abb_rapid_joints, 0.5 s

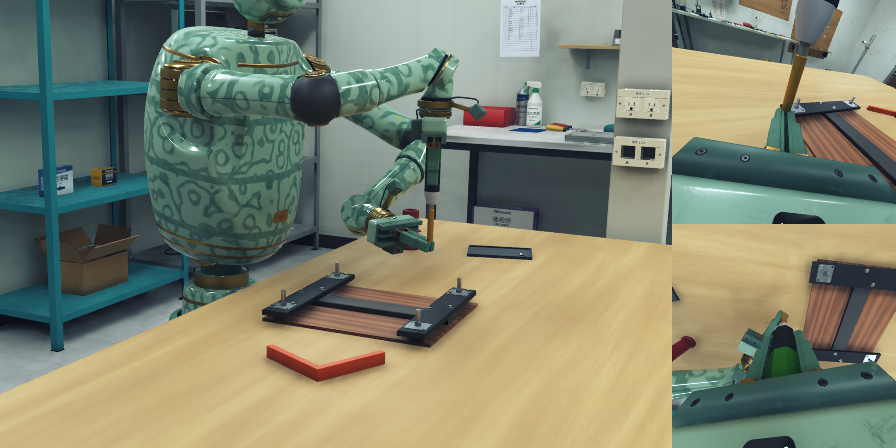R joints 99 15 -80 85 131 -124 92, 520 -42 226, -1 0 -100, 34 -94 0, 30. L joints 75 16 -118 105 -7 -90 -41, 511 -38 88, 90 -42 -14, -42 -91 0, 2. Torso joints 272. Base. Camera 1163 -1779 502, -43 88 -20, 90 44 2
T_ROB_R: MoveAbsJ [98.8,15.4,-79.7,84.9,131.2,-124.0,92.4], vmax, fine, tool0;
T_ROB_R: g_MoveTo 29.6;
T_ROB_L: MoveAbsJ [75.2,16.4,-117.8,105.3,-6.6,-90.4,-40.7], vmax, fine, tool0;
T_ROB_L: g_MoveTo 2.3;
Set_torso [272.0];
Set_base [0.0,0.0,0.0];

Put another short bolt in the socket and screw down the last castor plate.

T_ROB_R: MoveAbsJ [99.6,15.6,-79.9,85.2,132.2,-124.2,92.8], vmax, fine, tool0;
T_ROB_R: g_MoveTo 0.5;
T_ROB_L: MoveAbsJ [75.2,16.4,-117.7,105.4,-6.9,-90.7,-40.6], vmax, fine, tool0;
T_ROB_L: g_MoveTo 0.0;
